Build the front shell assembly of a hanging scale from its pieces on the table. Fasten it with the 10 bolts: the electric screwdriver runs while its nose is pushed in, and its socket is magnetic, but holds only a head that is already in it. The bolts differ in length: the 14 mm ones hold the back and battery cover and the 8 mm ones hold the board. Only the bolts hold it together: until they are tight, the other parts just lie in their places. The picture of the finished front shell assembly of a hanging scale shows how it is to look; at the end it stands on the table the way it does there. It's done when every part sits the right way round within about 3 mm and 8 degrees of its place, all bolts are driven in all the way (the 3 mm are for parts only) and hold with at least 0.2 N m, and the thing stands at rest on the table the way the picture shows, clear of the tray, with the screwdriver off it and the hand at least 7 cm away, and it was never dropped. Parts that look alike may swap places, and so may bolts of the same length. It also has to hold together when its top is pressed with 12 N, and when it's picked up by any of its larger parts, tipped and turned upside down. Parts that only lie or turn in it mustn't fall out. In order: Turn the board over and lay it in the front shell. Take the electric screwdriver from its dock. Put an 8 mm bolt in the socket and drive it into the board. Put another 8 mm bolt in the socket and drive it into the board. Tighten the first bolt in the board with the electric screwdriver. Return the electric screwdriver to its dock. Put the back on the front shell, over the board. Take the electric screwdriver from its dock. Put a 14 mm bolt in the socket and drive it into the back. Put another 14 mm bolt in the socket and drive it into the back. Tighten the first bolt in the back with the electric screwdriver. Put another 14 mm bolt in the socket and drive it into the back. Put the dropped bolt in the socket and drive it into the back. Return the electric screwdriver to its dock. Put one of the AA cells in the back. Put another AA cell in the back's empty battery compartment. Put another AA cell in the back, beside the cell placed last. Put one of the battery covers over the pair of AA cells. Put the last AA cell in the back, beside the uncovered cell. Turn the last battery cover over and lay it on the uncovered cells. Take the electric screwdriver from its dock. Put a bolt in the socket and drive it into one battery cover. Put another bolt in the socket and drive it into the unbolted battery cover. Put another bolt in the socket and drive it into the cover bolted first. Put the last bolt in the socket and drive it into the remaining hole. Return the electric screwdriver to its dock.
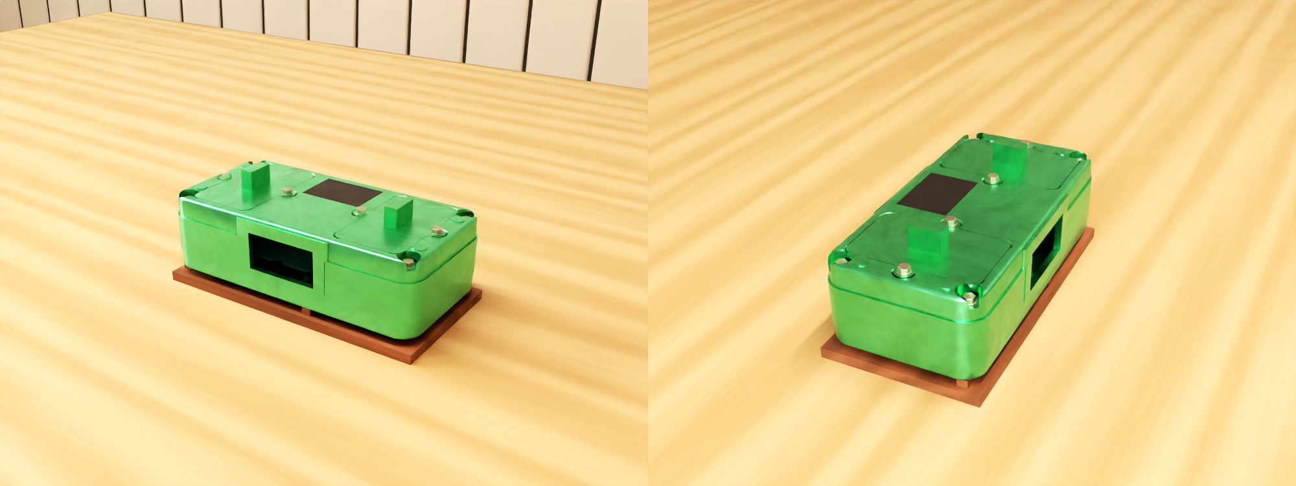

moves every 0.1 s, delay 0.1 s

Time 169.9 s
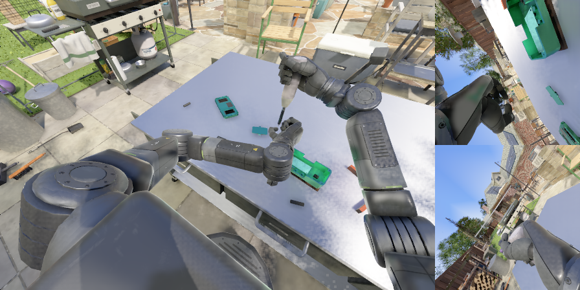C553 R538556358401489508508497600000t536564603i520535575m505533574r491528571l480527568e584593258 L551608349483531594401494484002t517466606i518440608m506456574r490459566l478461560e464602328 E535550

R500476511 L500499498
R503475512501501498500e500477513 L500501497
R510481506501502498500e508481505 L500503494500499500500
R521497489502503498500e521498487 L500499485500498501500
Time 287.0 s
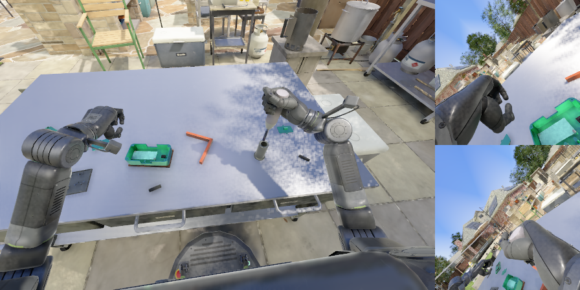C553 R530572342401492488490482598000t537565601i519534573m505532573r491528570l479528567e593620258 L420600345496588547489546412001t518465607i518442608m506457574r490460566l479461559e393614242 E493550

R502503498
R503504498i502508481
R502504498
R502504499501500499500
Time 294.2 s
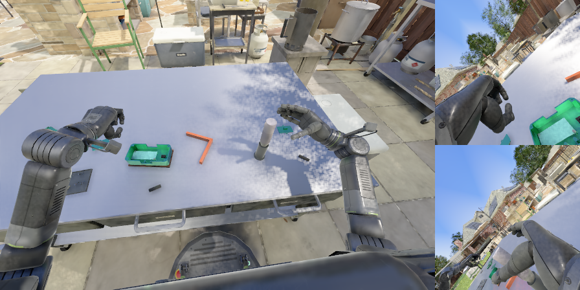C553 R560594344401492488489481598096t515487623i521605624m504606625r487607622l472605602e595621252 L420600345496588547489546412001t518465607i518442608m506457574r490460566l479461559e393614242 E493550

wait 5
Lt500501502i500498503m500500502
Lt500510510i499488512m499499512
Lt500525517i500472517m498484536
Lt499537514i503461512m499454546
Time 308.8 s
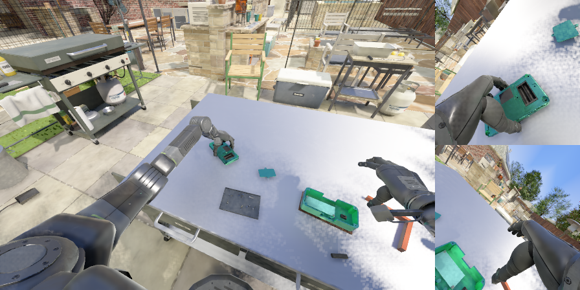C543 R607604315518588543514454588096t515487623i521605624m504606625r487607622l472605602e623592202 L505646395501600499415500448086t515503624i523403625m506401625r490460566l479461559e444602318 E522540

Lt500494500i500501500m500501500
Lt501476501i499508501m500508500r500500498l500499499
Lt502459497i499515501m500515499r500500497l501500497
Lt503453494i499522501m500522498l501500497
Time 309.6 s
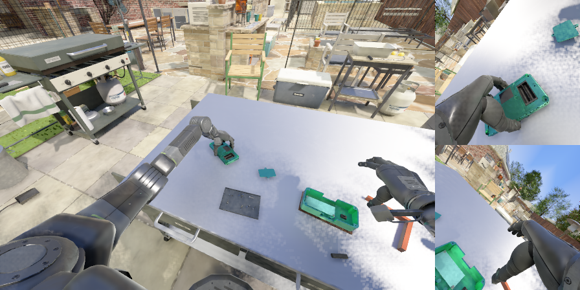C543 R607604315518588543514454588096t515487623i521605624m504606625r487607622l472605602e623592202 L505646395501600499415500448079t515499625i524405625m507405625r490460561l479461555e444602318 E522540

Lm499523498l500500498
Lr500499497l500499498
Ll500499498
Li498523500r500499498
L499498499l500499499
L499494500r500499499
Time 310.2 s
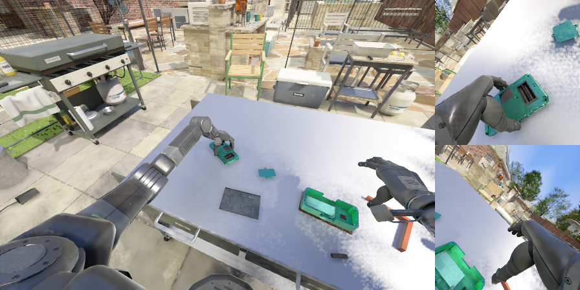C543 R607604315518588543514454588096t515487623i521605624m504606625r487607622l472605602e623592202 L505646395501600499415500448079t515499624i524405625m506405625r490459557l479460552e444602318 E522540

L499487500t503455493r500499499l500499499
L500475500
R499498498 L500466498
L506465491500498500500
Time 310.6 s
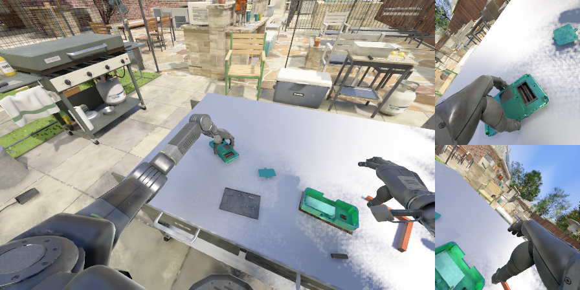C543 R607604315518588543514454588096t515487623i521605624m504606625r487607622l472605602e623592201 L505642394501600499415500448079t515499625i523405625m506405625r490457556l478458551e443601318 E522540

L513470482500496500500
L523480470500494500500
L530488462500492500500
R499499500 L535492458500491500500
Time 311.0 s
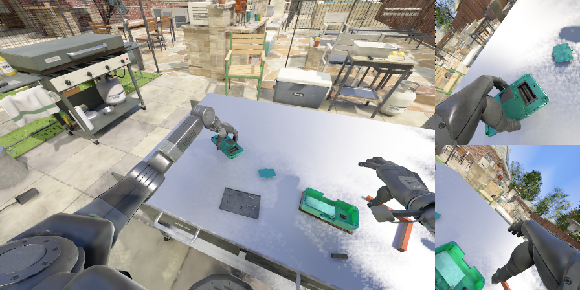C543 R607604315518588543514454588096t515487623i521605624m504606625r487607622l472605602e624592201 L510631388501600500417500444079t515499625i523405625m506405625r490457556l478458551e442602318 E522540

L536490457500491500500
R499498500 L536490458499491500500
L537490458499491500500
R498499500500499500500 L537492459500491500500
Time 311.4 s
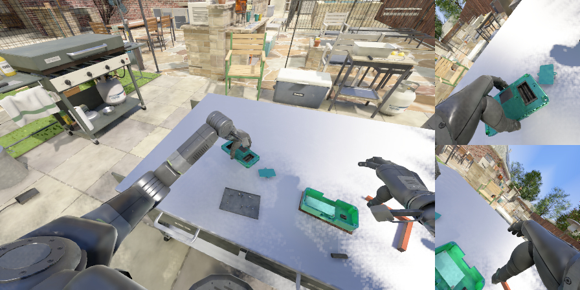C543 R606604315518588543514454588096t515487623i521605624m504606625r487607622l472605602e623592202 L525628372501600500425501434079t515499625i523405625m506405625r490457556l478458551e446608314 E522540

L537492459500491500500
L536492458500491500500e523500498
R498498500 L535491457500491500500e519491506
L534490457500491500500e523491504
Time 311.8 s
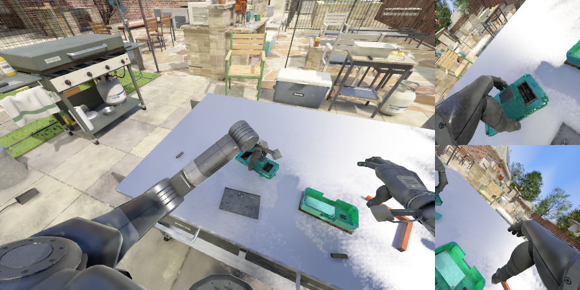C543 R606604315518589543513455588096t515487623i521605624m504606625r487607622l472605602e623592202 L540625355501600500434501425079t515499625i523405625m506405625r490457556l478458551e456611310 E522540

L534490456499491500500
L533491459499492500500
L529492463500493500500
L520494474500495500500t502455493
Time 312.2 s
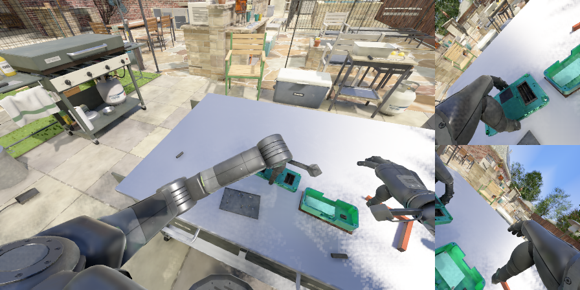C543 R606604315518588543513455588096t515487623i521605624m504606625r487607622l472605602e623592202 L552622340501600500443501418079t515499625i523405625m506405625r490457556l478458551e468609309 E522540

L512495484500497499500
R498498500 L504497494
hold
L499499499500500500500
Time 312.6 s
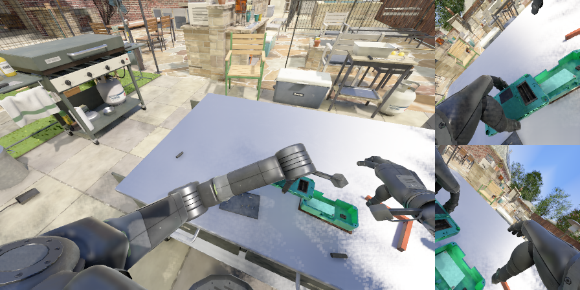C543 R606604316518588543513454588096t515487623i521605624m504606625r487607622l472605602e623592203 L560620331501600501449501414079t515499625i523405625m506405625r490457556l478458551e475609306 E522540

hold
hold
hold
hold
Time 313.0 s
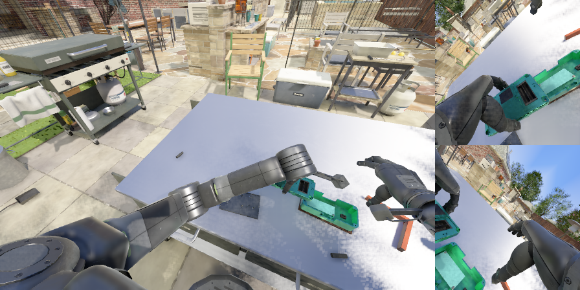C543 R606604316518588543513454588096t515487623i521605624m504606625r487607622l472605602e623592202 L560620331501600501449501414079t515499625i523405625m506405625r490457556l478458551e475609306 E522540

B500494500
B500484500
B500471500
B501460500
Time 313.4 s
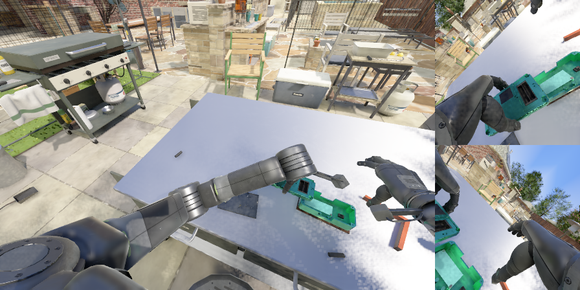C543 R607604315518588543513455588096t515487623i521605624m504606625r487607622l472605602e624592202 L561620330502600500449501414079t515499625i523405625m506405625r490457556l478458551e476609306 E522540

L503498498 B501451500
B501446500
B500445499
B500446499
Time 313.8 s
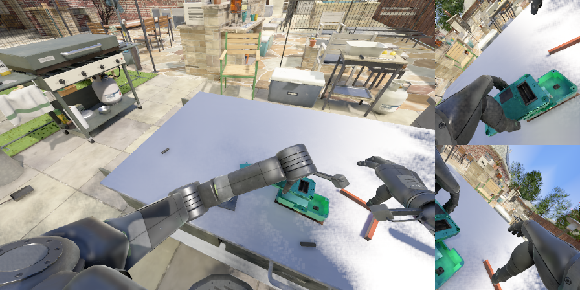C543 R606604315518589543513455588096t515487623i521605624m504606625r487607622l472605602e620592203 L560620331501600500449501414079t515499625i523405625m506405625r490457556l478458551e472609307 E522540

B501451500
B501459500
B500469500
Li499524500 B500482500
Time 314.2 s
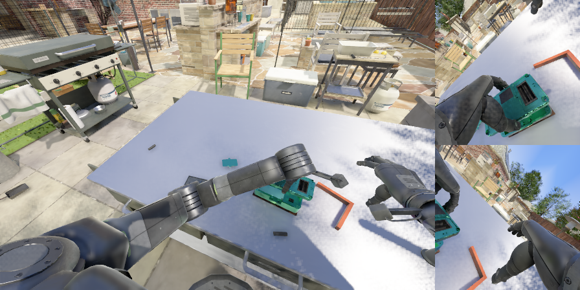C543 R605604316517588543513454588096t515487623i521605624m504606625r487607622l472605602e622592203 L559620331501600501449501414079t515499625i523405625m506405625r490457556l478458551e474609307 E522540

hold
hold
hold
hold
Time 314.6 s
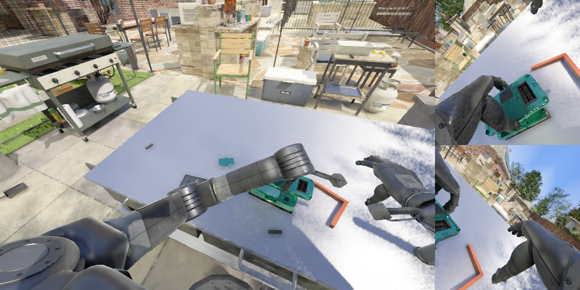C543 R605604316518588543513454588096t515487623i521605624m504606625r487607622l472605602e622593203 L559620331501600500449501414079t515499624i524405625m506405625r490457556l478458551e474609307 E522540

hold
hold
hold
hold
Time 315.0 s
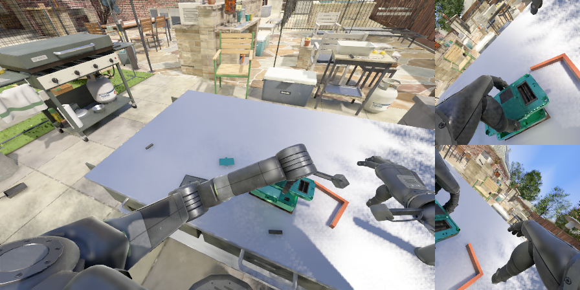C543 R606604315518589543513455588096t515487623i521605624m504606625r487607622l472605602e623592202 L560620331501600501449501414079t515499624i524405625m506405625r490457556l478458551e475609306 E522540

hold
hold
hold
hold
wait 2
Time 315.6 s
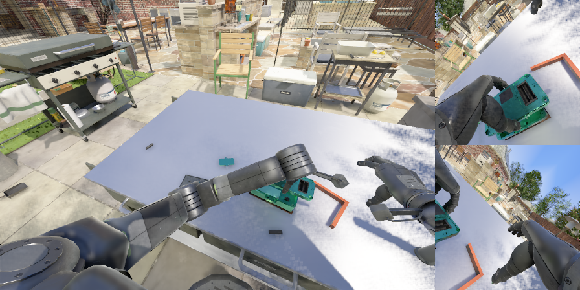C543 R606604316518588543513454588096t515487623i521605624m504606625r487607622l472605602e623592202 L560620331501600500449501414079t515499625i524405625m506405625r490457556l478458551e475609306 E522540

Lt503455493
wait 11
L498499500
L496502500
L492506501
L486514504
L482519506
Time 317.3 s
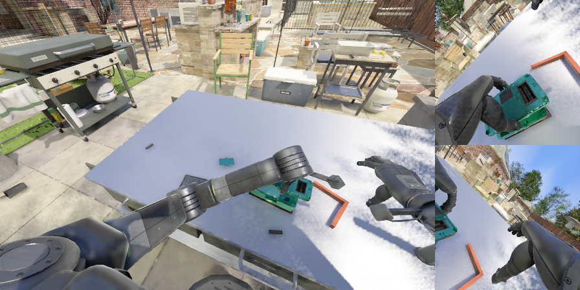C543 R606604316518588543513454588096t515487623i521605624m504606625r487607622l472605602e623592202 L558622331501600501449501414079t515499625i524405625m506405625r490457556l478458551e474609306 E522540

L484521505
L489519502500500501500
L495517500
L498515499
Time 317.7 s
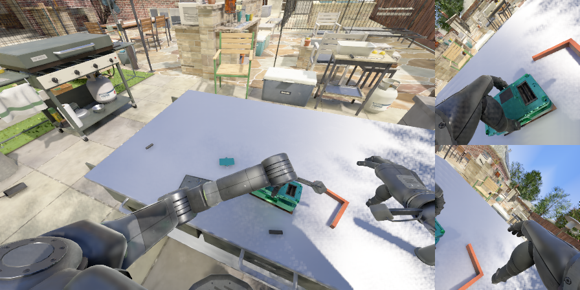C543 R606604315518588543513454588096t515487623i521605624m504606625r487607622l472605602e623592202 L553630333501600500449501414079t515499625i524405625m506405625r490457556l478458551e467614305 E522540

L499511500
L498506500
L498502500
hold
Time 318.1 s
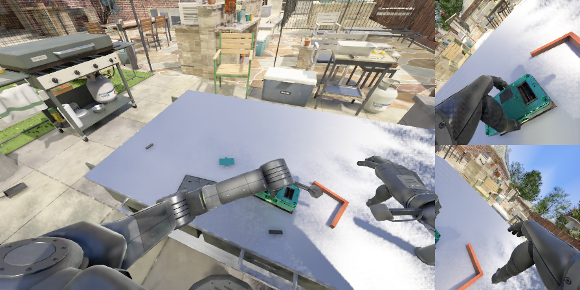C543 R606604315518588543513454588096t515487623i521605624m504606625r487607622l472605602e623592202 L553635333500600500449500414079t515499625i524405625m506405625r490457556l478458551e465615303 E522540

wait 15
L500498500
L500499500500501499500
hold
hold
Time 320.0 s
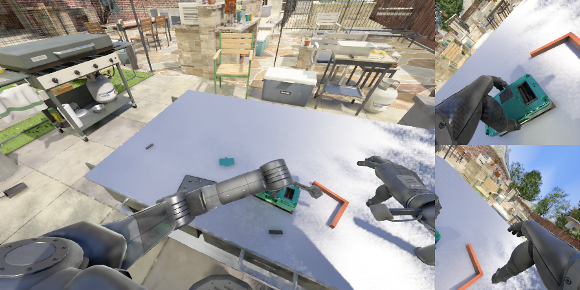C543 R606604315518588543513454588096t515487623i521605624m504606625r487607622l472605602e623592202 L553636333501600501448501414079t515499625i524405625m506405625r490457556l478458551e465615303 E522540

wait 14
Lt504455493
L499498499500499500500
hold
hold
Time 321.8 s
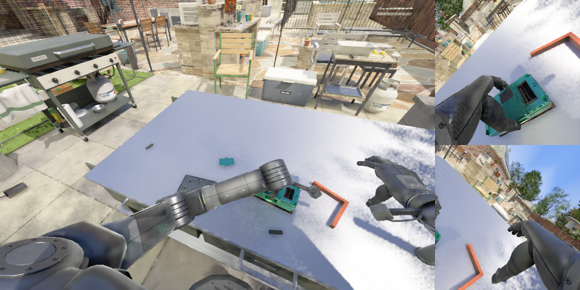C543 R606604315518588543513454588096t515487623i521605624m504606625r487607622l472605602e623592202 L553636333501600500448501415079t515499625i524405625m506405625r490457556l478458551e465616303 E522540

Lt502455493
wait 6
Lt501455493
hold
hold
